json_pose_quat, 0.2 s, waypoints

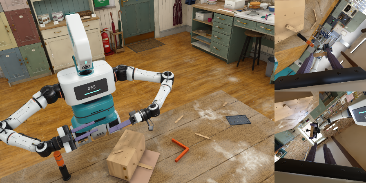R 425 -81 1132, 7 99 15, -70 -6 71, 28. L 431 4 1069, -7 -98 -16, 70 -16 69, 60. Base. Camera 1274 -194 1854, -77 34 -55, 45 89 -8
{"right": {"position": [0.425, -0.081, 1.132], "rotation": [0.305, -0.223, 0.614, 0.693], "gripper": 0.028}, "left": {"position": [0.431, 0.004, 1.069], "rotation": [0.588, 0.712, 0.270, -0.272], "gripper": 0.060}, "base": [0.000, 0.000, 0.000]}

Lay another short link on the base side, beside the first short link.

{"right": {"position": [0.431, -0.088, 1.125], "rotation": [0.304, -0.234, 0.627, 0.677]}, "left": {"position": [0.433, 0.004, 1.066], "rotation": [0.577, 0.729, 0.265, -0.256], "gripper": 0.050}}
